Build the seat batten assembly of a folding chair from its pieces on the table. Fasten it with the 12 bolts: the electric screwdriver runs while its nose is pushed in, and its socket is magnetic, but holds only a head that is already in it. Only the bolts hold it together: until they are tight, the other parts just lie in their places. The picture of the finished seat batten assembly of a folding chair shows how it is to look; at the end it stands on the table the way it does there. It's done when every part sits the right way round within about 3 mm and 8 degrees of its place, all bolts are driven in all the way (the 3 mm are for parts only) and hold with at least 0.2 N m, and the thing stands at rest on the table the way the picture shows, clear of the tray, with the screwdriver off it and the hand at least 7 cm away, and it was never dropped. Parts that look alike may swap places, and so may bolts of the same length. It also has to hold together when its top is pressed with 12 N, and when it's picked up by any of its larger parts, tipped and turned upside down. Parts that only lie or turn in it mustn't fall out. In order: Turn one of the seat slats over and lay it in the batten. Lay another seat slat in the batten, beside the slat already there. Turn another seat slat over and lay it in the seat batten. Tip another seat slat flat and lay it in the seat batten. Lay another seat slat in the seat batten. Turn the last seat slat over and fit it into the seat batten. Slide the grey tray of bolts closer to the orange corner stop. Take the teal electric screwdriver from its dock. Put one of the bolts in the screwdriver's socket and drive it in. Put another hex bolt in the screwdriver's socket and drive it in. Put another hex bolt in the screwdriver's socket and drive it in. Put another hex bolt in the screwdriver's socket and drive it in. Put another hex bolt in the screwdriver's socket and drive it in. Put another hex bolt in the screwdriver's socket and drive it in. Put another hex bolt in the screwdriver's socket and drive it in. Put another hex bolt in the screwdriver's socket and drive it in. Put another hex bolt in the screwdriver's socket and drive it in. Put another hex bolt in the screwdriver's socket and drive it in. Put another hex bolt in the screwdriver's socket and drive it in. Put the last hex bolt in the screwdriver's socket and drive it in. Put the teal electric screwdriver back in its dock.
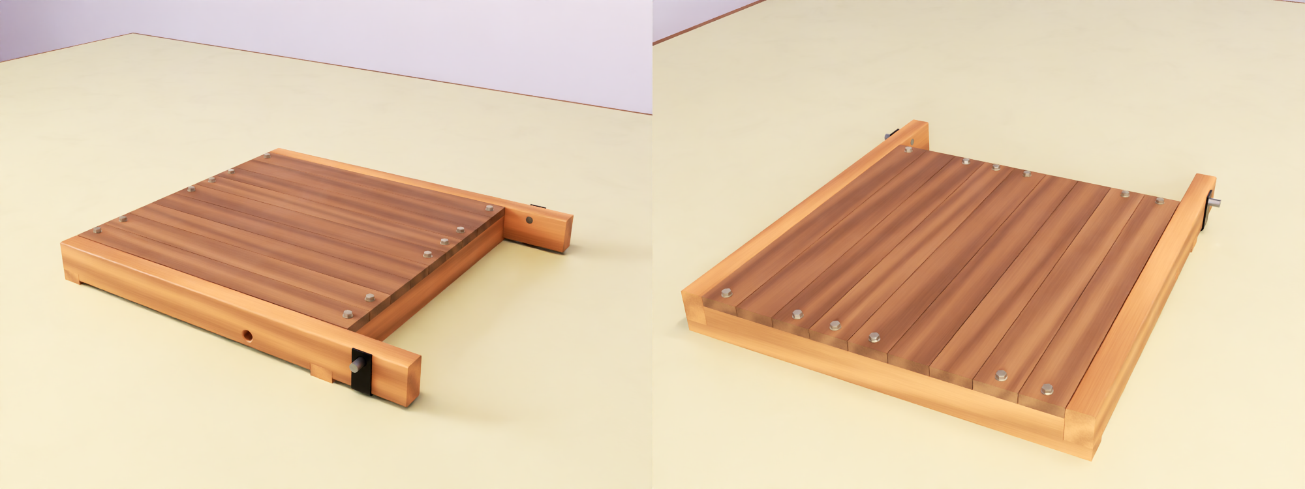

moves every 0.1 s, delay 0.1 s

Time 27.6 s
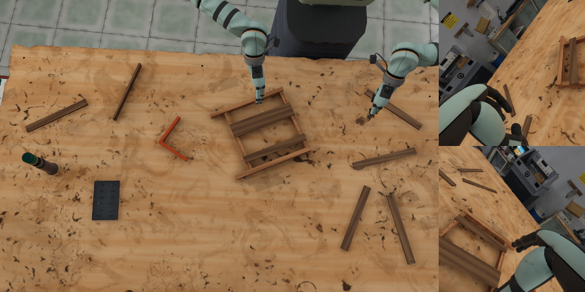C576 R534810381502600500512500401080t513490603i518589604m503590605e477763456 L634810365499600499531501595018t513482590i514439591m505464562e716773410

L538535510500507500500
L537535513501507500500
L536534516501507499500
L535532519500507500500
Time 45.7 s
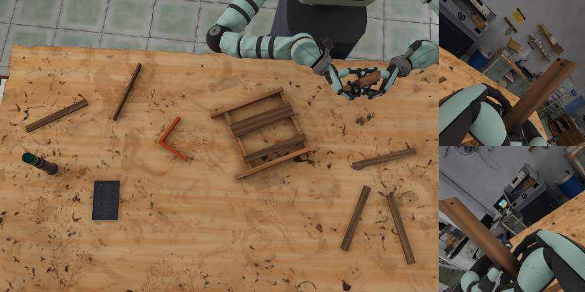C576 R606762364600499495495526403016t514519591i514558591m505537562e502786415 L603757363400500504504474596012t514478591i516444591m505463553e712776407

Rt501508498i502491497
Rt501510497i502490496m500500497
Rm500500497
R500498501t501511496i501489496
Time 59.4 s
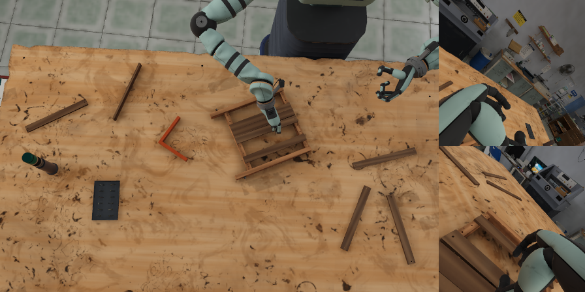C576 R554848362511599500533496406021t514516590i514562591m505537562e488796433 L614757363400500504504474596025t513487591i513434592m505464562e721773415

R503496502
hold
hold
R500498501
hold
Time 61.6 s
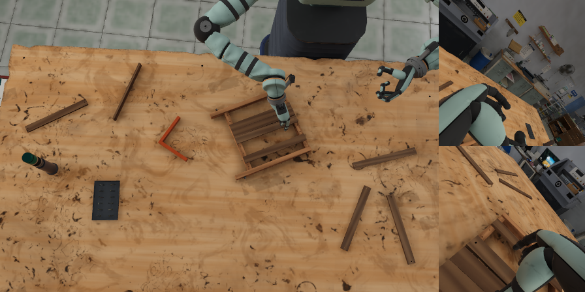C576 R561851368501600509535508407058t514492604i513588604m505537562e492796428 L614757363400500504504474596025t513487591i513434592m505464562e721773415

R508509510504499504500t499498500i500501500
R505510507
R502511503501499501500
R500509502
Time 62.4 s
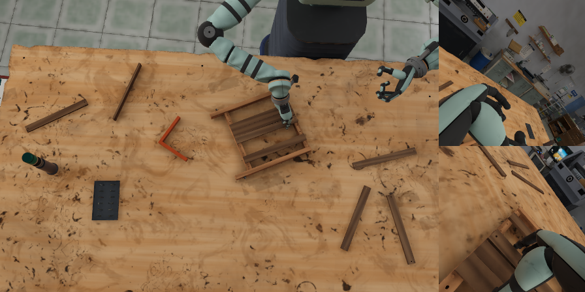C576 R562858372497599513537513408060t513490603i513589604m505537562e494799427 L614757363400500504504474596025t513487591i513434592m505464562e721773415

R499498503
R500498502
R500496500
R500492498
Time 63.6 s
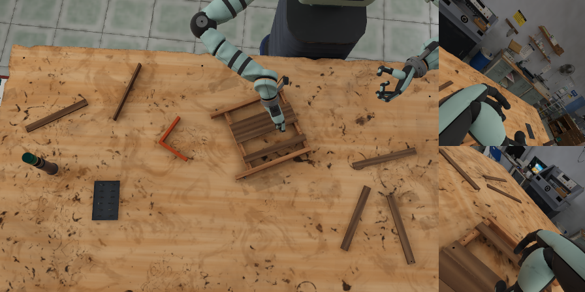C576 R555846362511599500533496406028t513511591i513567592m505537562e488794432 L614757363400500504504474596025t513487591i513434592m505464562e721773415

Rt500508498i501493498m500500498
Rt501512497i502489496m500500497
Rt501513496i502488495
Rt501509497m500500497
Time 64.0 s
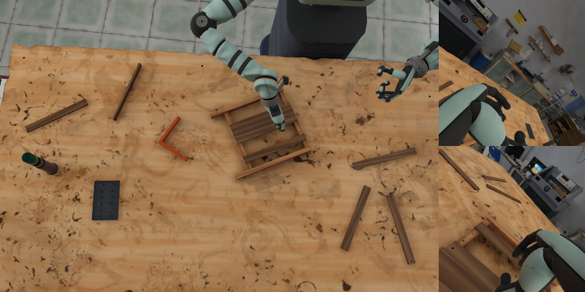C576 R555846362511599500533496406009t514524589i515555588m505537559e488794432 L614757363400500504504474596025t513487591i513434592m505464562e721773415

Rt500493502i499507503m500500503
hold
hold
Rm500500501
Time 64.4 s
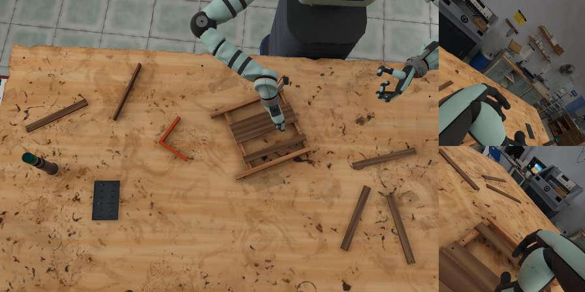C576 R555846362511599500533496406020t514517591i514562591m505537562e488794432 L614757363400500504504474596025t513487591i513434592m505464562e721773415

Rt500499500
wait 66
L500500501t500498500i500502500
L502503500500500498500t500497500i500503499
L506508499500500495500t501493499i501507498m500500498e503494504
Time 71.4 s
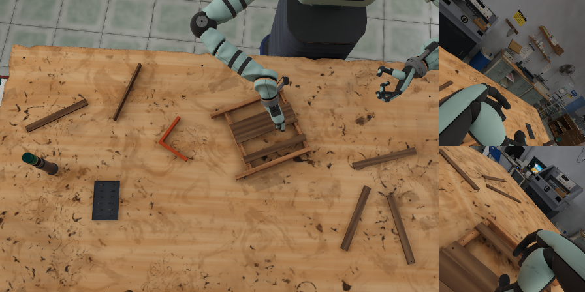C576 R555846362511599500533496406021t514516591i514563592m505537562e488794432 L614758362400501504503474596023t513486591i513436592m505464562e721773415

L510516497499500492500t501490498i502510497m500500497
L513523496499500488500t501493498i501507498
R500499501 L516531494500500484500t500504501i499495502m500500502
L518535493500500482500
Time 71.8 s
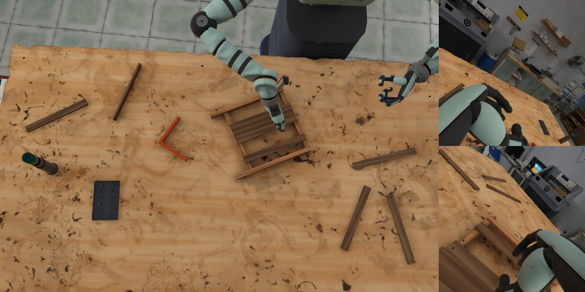C576 R555846362511599500533496406021t514516591i514563592m505537562e488794433 L620769360402519503499474597013t514479589i514443590m505464560e724770418

L519536493500499481500
L520535492499499481500
L520535492499500481500
L519536492500500481500
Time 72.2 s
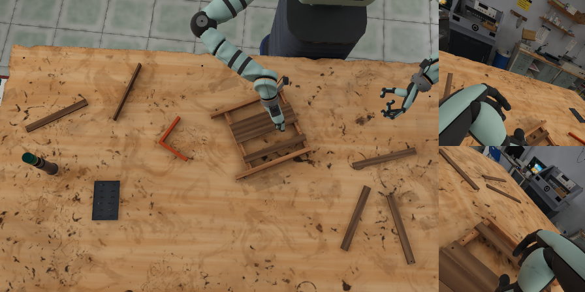C576 R555846362511599500533496406021t514516591i514563592m505537562e488794433 L629787356411545503491477597021t514484591i513437592m505464562e726770420

L519537491500499481500
L518537491499500481500
L518538492499500481500
L518538493500499481500
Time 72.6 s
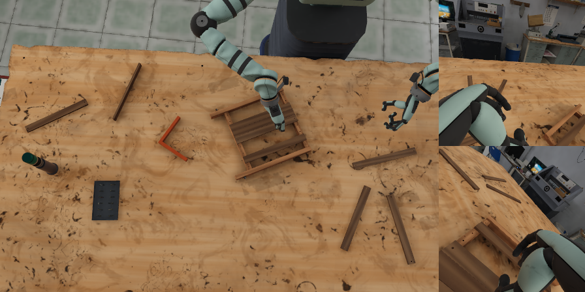C576 R555846362511599500533496406021t514516591i514563592m505537562e488794433 L638805351427569502485481597021t514484591i513436592m505464562e725772419

L517537493500499481500
L517537493499500481500
L517537492499499481500
L517537492499499480500e489507488
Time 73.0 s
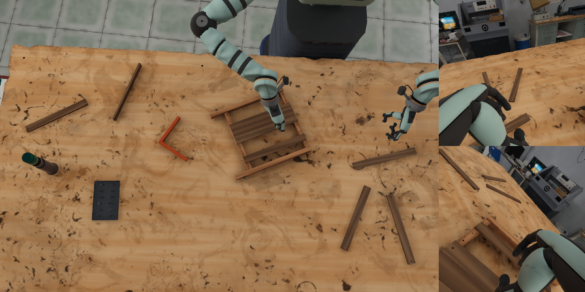C576 R555846362511599500533496406021t514516591i514563592m505537562e488794433 L646823348450587501480487597021t514484591i513436592m505464562e722776416

L517537492499500480500
L517537491500500481500
L517537492500499482500
L516537493499499482500
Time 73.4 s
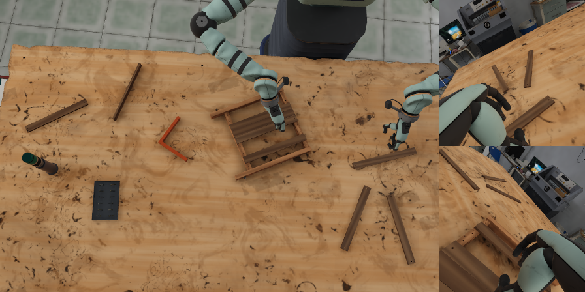C576 R555846362511599500533496406021t514516591i514563592m505537562e488794432 L655843343480598501476495597022t514484591i513436592m505464562e717780411

L515532494499500484500
L512525495499500487500
L508517497499499491500
L505509498499499494500
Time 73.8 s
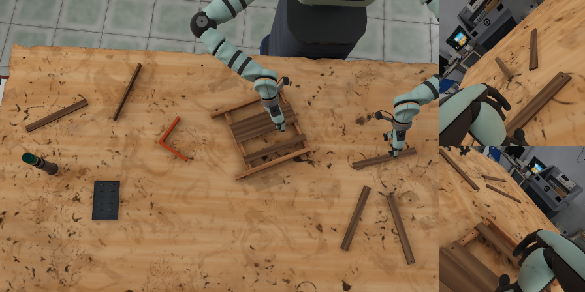C576 R555846362511599500533496406021t514516591i514563592m505537562e488794433 L660853340497600500476499597022t514484591i513436592m505464562e712786408

hold
hold
hold
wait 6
L500499501
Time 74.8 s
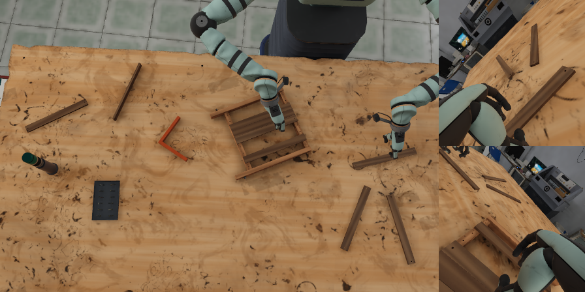C576 R555846362511599500533496406021t514516591i514563592m505537562e488794433 L661854340499600499475501597022t514484591i513436592m505464562e711787407

L501502498
L502507494
L502512490
L502515488
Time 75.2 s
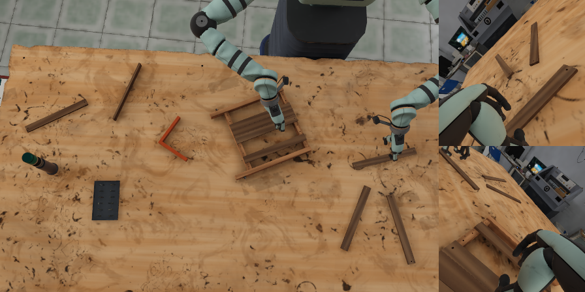C576 R555846362511599500533496406021t514516591i514563592m505537562e488794433 L661858337499600499475500597022t514484591i513436592m505464562e710789406

L503517488
L503516491
L501513496
L501510499e493505497
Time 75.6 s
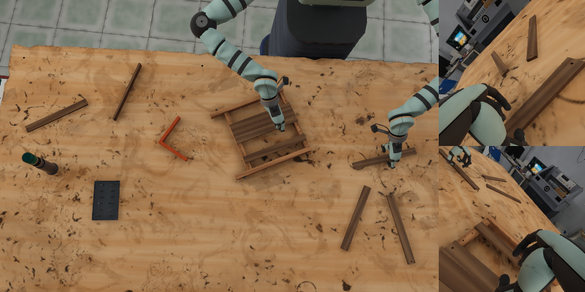C576 R555846362511599500533496406021t514516591i514563592m505537562e488794433 L662865333499600500475500597022t514484591i513436592m505464562e706794405

L501507500
L501505500
L500503501
L500502502
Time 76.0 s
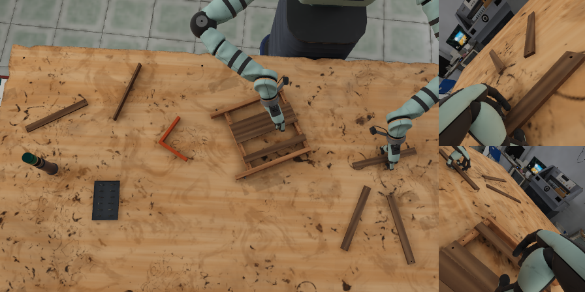C576 R555846362511599500533496406021t514516591i514563592m505537562e488794433 L663868332499600499475501597021t514484591i514437591m505464562e705795405

Lt500501500
hold
Lt500497500i500503501
L500502502t500497500i500502500
Lt500493499i501506499m500500498
Lt501490497i502511497m500500497
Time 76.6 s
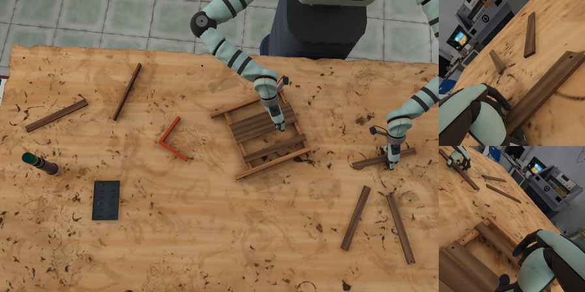C576 R555846362511599500533496406021t514516591i514563592m505537562e488794432 L663868332499600499475501597019t514483590i514438591m505464562e705795405

Lt501489497i502510497
Lt501491498i501508498m500500497
Lt501491498
Lt501490498i501509498m500500497
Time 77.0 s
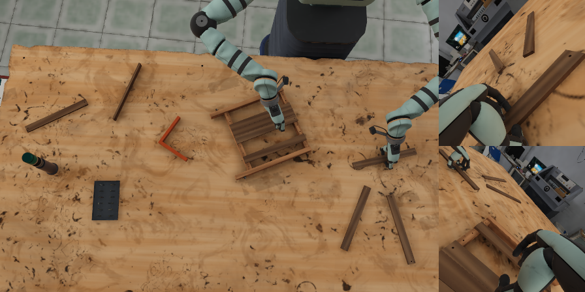C576 R555846362511599500533496406021t514516591i514563592m505537562e488794432 L662868333499600499475501597012t514478589i515443590m505464558e705795405

Lt502489497i502510497
Lm500500497
hold
Lm500500498
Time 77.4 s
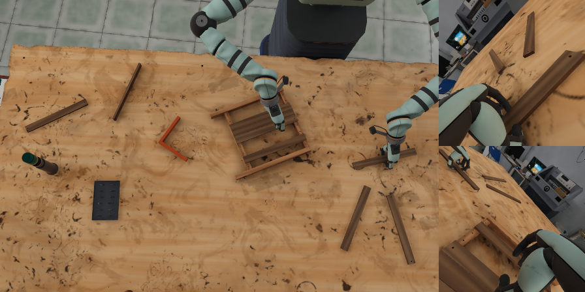C576 R555846362511599500533496406021t514516591i514563592m505537562e488794432 L663868333499600499475501597012t514478590i515443591m505464554e705795405

Lm500499498
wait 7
L500501501
L500499501
L500495501i501510496
L500489501
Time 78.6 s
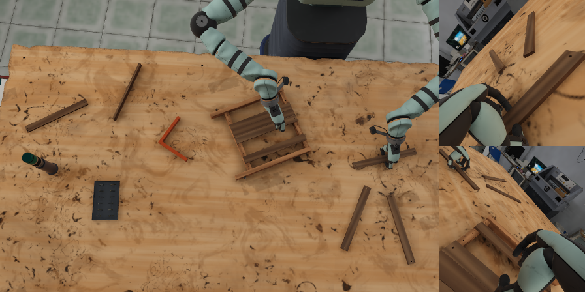C576 R555846362511599500533496406021t514516591i514563592m505537562e488794432 L662868333499600499475501597012t514478590i515443591m505463553e705794405

L500480503
L502469507500499501500
L504464513501498501500
L507465521502497502500
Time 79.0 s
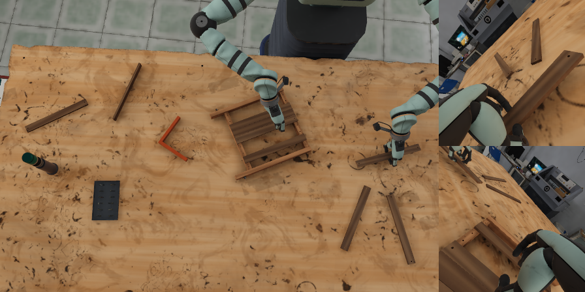C576 R555846362511599500533496406021t514516591i514563592m505537562e488794433 L663856335498600499474500597012t514478590i515443591m505463553e710788407

L510468530502496503500
L513474538502495503500e525478518
L514481542503495503500
L513487540503495503500
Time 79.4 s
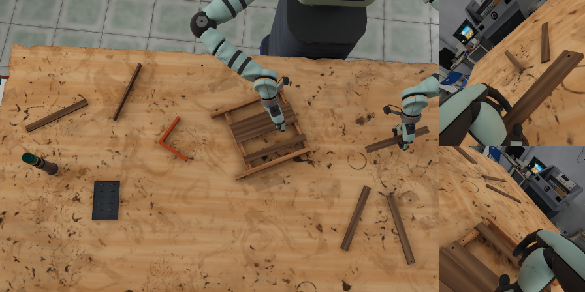C576 R555846362511599500533496406021t514516591i514563592m505537562e488794432 L668845351494600501467497594012t514478590i515443591m505463553e721779415

L510491534502496503500
L506495523502498502500
L503497513502499501500
L501498506
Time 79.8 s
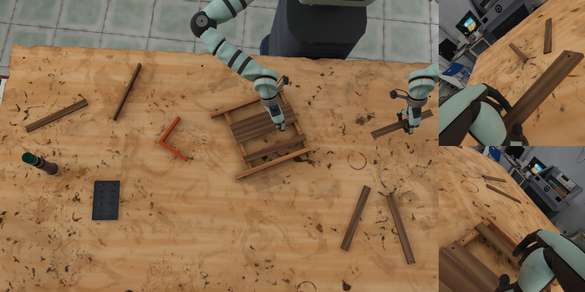C576 R555846362511599500533496406021t514516591i514563592m505537562e488794432 L671843361490600503464494593012t514478590i515443591m505463553e727775421

L501498502t500489496
hold
L500498501
hold
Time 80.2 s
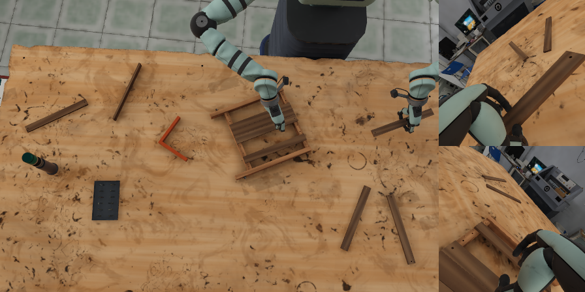C576 R555846362511599500533496406021t514516591i514563592m505537562e488794432 L672843361490599503464493593012t514478590i515443591m505463553e727775421

B500499500
B500493500
B501483500
B501471500
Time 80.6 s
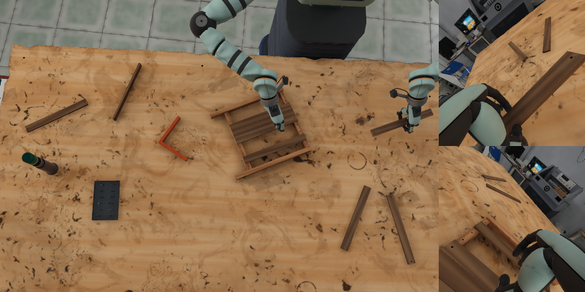C576 R553846362510599500533497406021t514516591i514563592m505537562e485794432 L669843361490599503464493593012t514478590i515443591m505463553e723775421

B502460500
B502452500
B502445500
B502439500
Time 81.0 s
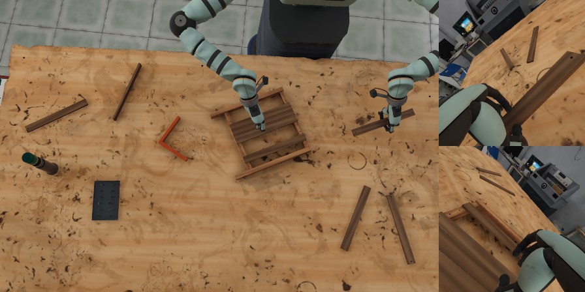C576 R531846362511599500533497406021t514516591i514563592m505537562e464794433 L647843361490599503464493593012t514478590i515443591m505463553e703775421

B503437500
B503436499
B502438499
B502442500
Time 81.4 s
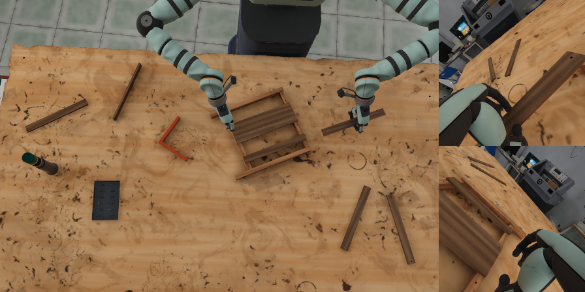C576 R502847362511599500533496406021t514516591i514563592m505537562e436794433 L619843361491599503464493593012t514478590i515443591m505463553e675775421

B502448500
B502456500
B502465500
B501476500
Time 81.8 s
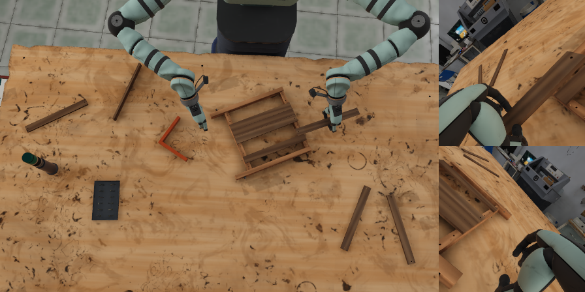C576 R482847362512599500533496406021t514516591i514563592m505537562e416794432 L598842361491600503464494593012t514478590i515443591m505463553e655775421

B500488500
hold
hold
B500499500
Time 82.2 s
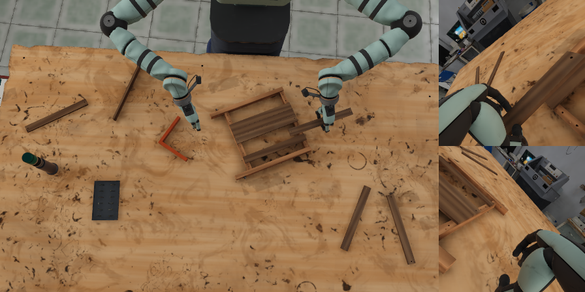C576 R480846362511599500533496406021t514516591i514563592m505537562e413794433 L596843362490599503464493593012t514478590i515443591m505463553e652775422

B500497500
B500496500
B501495500
B501495500
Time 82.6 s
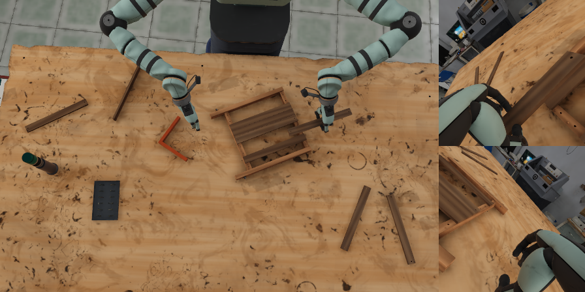C576 R478846362511599500533496406021t514516591i514563592m505537562e411794433 L594843361491599503464493593012t514478590i515443591m505463553e650775421

B500494500
B500493500
B500493500
B500492500
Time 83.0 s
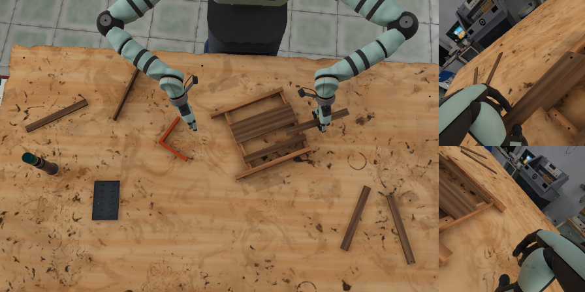C576 R475846362511599500533496406021t514516591i514563592m505537562e408794433 L591843361490599503464493593012t514478590i515443591m505463553e647775421

Lt502489495 B501491500
B501490500
B500490500
Lt501489496 B500490500
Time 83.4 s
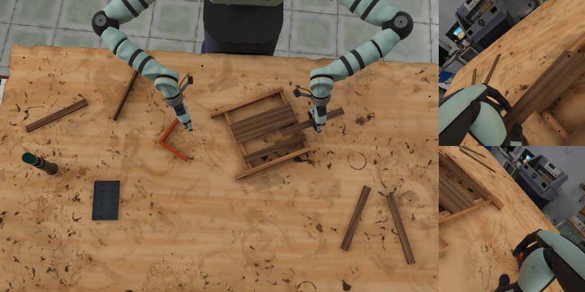C576 R471847362511599500533497406021t514516591i514563592m505537562e404794433 L587843361490599504464493593012t515478590i515443591m505463553e643775421

B500490500
B501490500
B501489500
B500489500
